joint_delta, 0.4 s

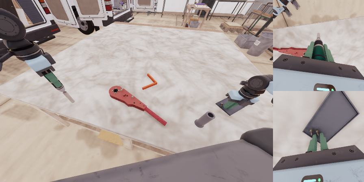R joints 80 88 -71 85 90 -71 -159, 395 -629 25, 0 0 -100, -41 -91 0, 12. L joints 136 47 -96 93 102 -96 -2, 541 279 247, 0 0 -100, 74 68 0, 30. Torso joints 380. Base. Head -10 49. Camera 201 -14 519, 64 -11 -76, -17 -98 0

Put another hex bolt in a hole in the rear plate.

R492496495498499513502500 L501500500500500499500470 B500500500
